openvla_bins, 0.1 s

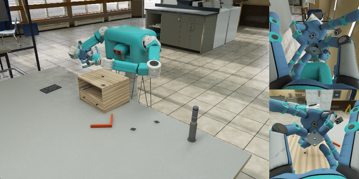R -314 -229 1636, 71 30 -63, -49 86 -15, 37, tips 0 -26 111, 90 0 114, 0 25 111, -95 0 109. L -319 -232 1638, -72 -31 62, -49 -41 -77, 24, tips 0 19 111, 84 0 118, 0 -18 111, -84 0 117. Base. Camera 1588, 0 -90 -43

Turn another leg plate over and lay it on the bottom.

128 128 128 128 128 128 80 128 128 128 128 128 128 128 126 128 128 128 128 128 128 128 128 128 128 19 128 128 128 128 128 128 128 128 128 128 128 128 128 128 128
